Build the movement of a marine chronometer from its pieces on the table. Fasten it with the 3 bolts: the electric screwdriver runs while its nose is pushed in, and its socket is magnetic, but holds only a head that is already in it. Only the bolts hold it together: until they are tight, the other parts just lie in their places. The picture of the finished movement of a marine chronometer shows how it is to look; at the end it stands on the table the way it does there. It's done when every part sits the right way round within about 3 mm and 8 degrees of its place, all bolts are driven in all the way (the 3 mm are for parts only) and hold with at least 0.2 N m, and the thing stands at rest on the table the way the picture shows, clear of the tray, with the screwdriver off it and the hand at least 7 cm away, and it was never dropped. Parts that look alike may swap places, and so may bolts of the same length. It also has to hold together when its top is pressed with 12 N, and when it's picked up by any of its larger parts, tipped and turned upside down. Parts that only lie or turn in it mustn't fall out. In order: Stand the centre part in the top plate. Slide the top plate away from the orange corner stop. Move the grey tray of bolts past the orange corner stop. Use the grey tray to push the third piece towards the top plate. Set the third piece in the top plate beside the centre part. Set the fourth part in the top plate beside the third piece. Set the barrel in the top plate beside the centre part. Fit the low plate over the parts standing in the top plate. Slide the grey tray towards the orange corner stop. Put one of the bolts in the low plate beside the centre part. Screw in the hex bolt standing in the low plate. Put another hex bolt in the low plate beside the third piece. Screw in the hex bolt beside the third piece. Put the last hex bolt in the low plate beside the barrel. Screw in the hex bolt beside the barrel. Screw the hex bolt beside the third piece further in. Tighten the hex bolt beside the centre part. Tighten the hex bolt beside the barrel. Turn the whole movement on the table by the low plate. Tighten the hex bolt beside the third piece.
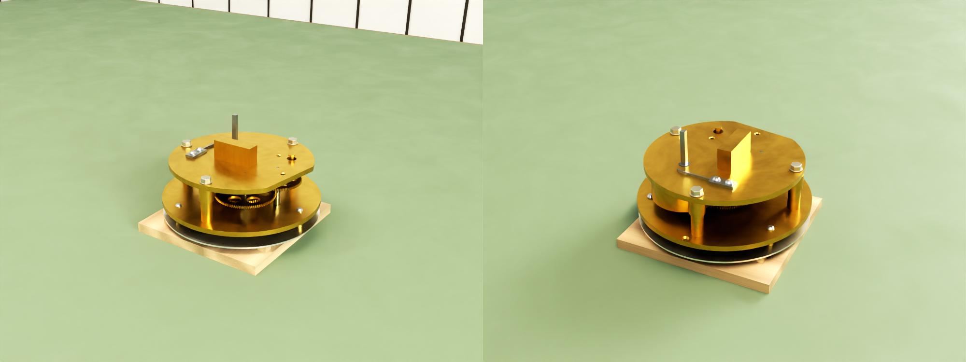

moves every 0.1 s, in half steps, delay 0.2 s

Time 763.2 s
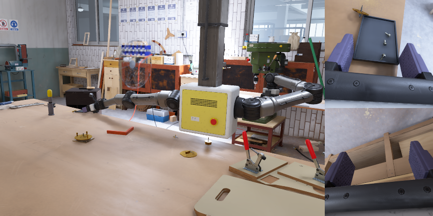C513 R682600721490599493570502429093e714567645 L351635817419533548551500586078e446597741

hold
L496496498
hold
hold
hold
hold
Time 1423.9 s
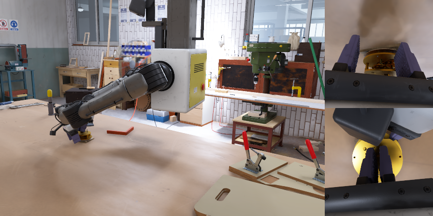C513 R385625643483592464404493528008e459553697 L379635635523595521440497580060e407578554

L504500502509500489500
L504500502509500489500
L504498504509500489500
L504498504509502489500
R500504498 L504498504509502489500
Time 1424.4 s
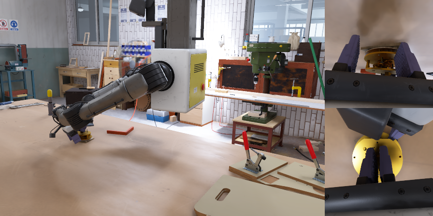C513 R385625643483592464404493528008e459553697 L379635635531591527439497579060e407579553

R500504498500500498500 L504498504507502491500
L504496504507500493500
R500504498500500498500 L503498506505500494500
hold
L506498505502502498500
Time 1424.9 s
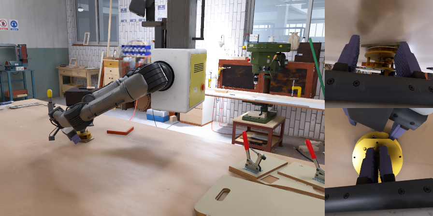C513 R385625643483592464404494528008e459553697 L379635636539586533439497579060e408581554

L506496505
hold
R500504498500500498500 L507496507502502498500
hold
R500506498500498496500 L507496507504502498500
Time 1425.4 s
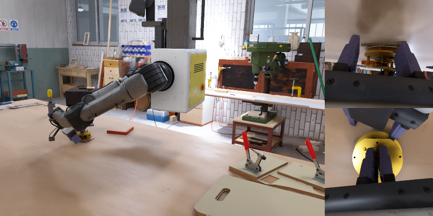C513 R385625643484592465404494528008e459553697 L379635636540585534438498579060e408581555

L507496507
L507496507
R500506496500500500500
hold
hold
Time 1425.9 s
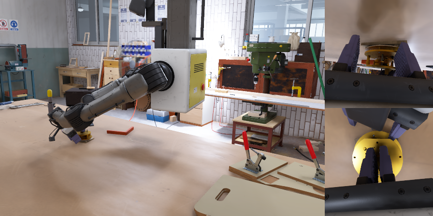C513 R385625643486593465404496528008e459554696 L380635636540585534438498579060e408581554

hold
hold
hold
hold
hold
hold
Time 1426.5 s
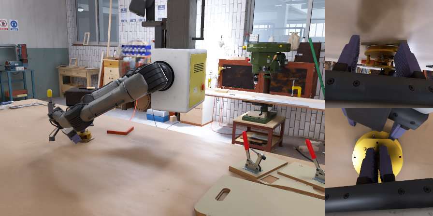C513 R385625643486593465404496528008e459553696 L380635636540585534438497579060e408581554

L507498507
hold
hold
hold
hold
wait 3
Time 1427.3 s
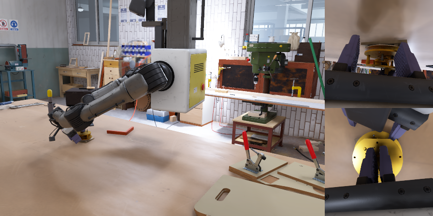C513 R385625643486593465404496528008e459553696 L380635636540585535438497578059e408581554

hold
hold
hold
hold
hold
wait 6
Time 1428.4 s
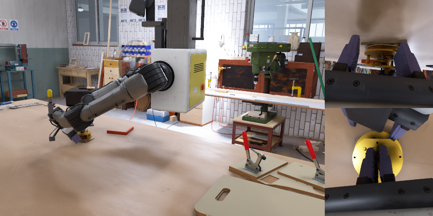C513 R385625643486593465404496528008e459553696 L380634636540585535438497579059e408581554

hold
hold
hold
hold
hold
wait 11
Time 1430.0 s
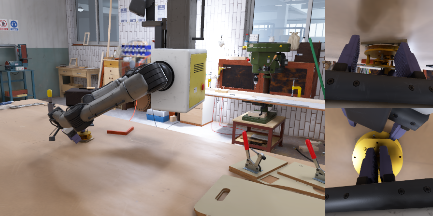C513 R385625643486593465404496528008e459553696 L380634636540585535438497579059e408581554

hold
hold
hold
hold
hold
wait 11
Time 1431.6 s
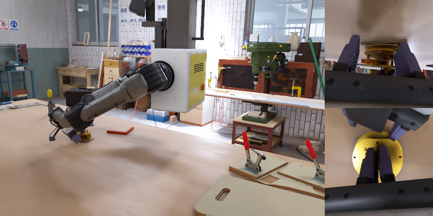C513 R386625643486593465404496528008e459553696 L380634636540585535438497579059e408581554

hold
hold
hold
hold
hold
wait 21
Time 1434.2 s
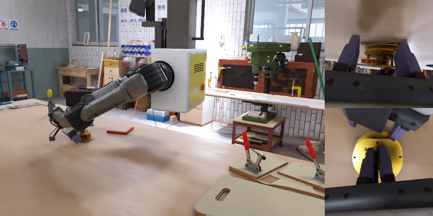C513 R386625643486593465404496528008e459553696 L380634636540585535438497579060e408581554

hold
hold
hold
hold
hold
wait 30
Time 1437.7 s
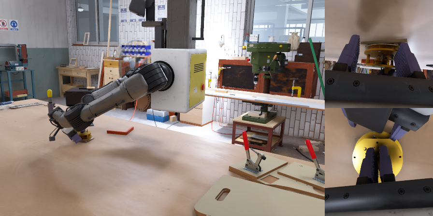C513 R386625643486593465404496528008e459553696 L380634636540585535438497579060e408581554

hold
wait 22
L506500503500502498500
hold
hold
hold
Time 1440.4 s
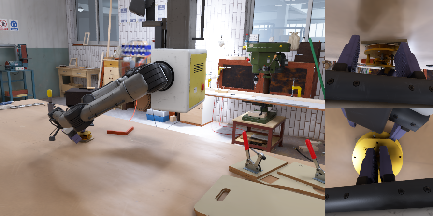C513 R386625643486593465404496528008e459553696 L380634636541584535438497579060e408581554

hold
hold
hold
hold
hold
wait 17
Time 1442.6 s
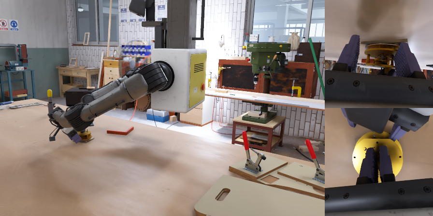C513 R386625643486593465404496528008e459553696 L380634636541584535438498579060e408581554

hold
hold
hold
hold
hold
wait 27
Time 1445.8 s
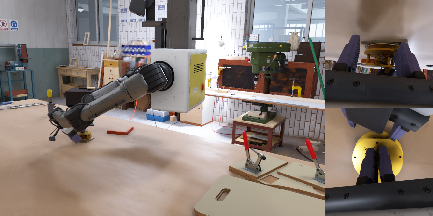C513 R386625643486593465404496528008e459553696 L380634636541584535438498579060e408581554

hold
hold
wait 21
R498506496500500502500 L502498502498502504500
R500504498498500504500 L498498500495502510500
R500504498497500506500 L494498495493502511500
